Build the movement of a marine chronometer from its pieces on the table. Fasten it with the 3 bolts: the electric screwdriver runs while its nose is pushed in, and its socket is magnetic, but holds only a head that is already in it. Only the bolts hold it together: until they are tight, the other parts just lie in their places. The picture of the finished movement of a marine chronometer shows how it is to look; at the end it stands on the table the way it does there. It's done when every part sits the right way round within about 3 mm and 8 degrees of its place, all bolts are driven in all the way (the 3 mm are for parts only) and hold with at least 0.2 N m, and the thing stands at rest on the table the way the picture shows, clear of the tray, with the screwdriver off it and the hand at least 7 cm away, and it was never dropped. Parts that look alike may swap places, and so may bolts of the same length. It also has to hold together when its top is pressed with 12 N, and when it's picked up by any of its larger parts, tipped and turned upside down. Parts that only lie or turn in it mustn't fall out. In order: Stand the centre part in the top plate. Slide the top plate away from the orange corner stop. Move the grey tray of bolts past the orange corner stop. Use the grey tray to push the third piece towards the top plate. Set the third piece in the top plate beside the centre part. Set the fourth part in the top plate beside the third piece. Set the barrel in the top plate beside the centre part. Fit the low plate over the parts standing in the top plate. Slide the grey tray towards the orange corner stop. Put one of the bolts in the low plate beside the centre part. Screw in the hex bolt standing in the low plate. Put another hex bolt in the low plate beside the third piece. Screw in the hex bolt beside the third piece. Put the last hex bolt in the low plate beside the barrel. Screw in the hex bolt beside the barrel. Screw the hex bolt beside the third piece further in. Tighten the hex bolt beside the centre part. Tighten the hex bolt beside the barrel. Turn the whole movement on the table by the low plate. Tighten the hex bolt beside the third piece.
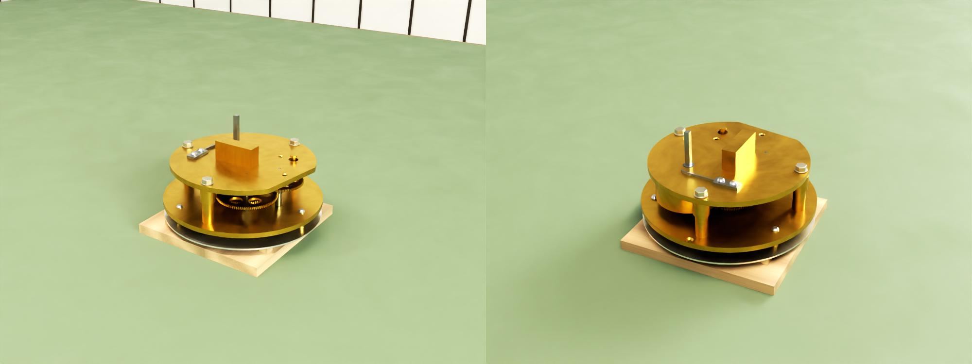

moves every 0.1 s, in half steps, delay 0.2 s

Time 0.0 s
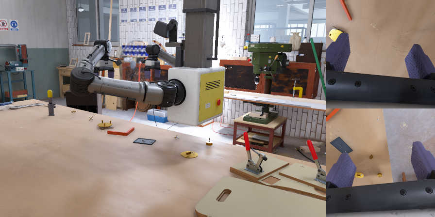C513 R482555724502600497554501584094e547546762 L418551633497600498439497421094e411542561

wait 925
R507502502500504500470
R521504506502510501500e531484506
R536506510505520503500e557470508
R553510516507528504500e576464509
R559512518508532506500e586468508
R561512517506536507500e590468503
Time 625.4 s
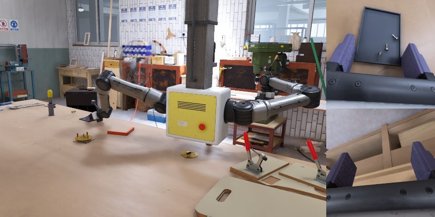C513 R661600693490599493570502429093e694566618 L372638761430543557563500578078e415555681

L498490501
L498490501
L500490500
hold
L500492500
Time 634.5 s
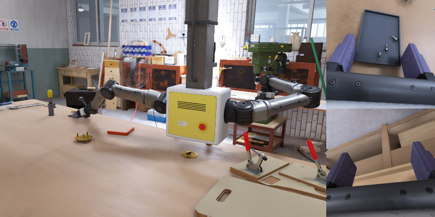C513 R662600693490599493570502429093e694566618 L344636783430543557563500577078e418573700

L489496508
L490496510
L490496510
L490496510
L489496508
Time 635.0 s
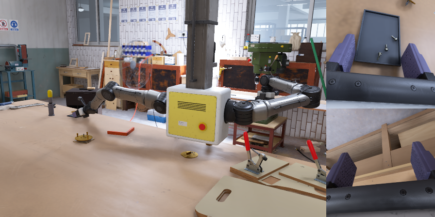C513 R662600693490599493570502429093e694566618 L341636785430543557563500577078e418575703

L489496508
L490496510
L490496510
L487496509
L487496509501500502500
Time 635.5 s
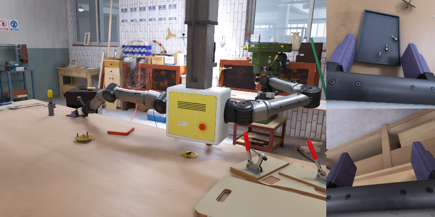C513 R662600693490599493570502429093e694566618 L339636786430543557563500577078e419578705

L487496509
L489496508
L488496511
L488496511
L490496510
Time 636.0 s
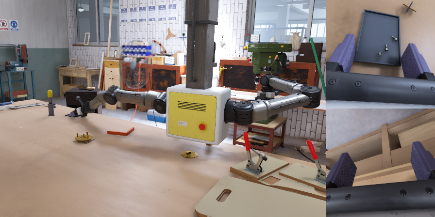C513 R662600693490599493570502429093e694566618 L337636788430542557563500577078e420583707

L492494506
hold
hold
hold
hold
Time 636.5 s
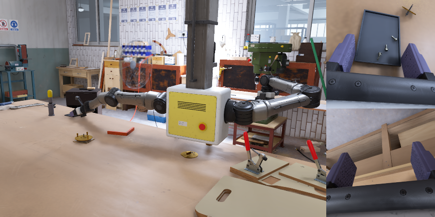C513 R662600693490599493570502429093e694566618 L335636789430542557563500577078e421586709

hold
hold
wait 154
L497498502
L498500504
L500502503
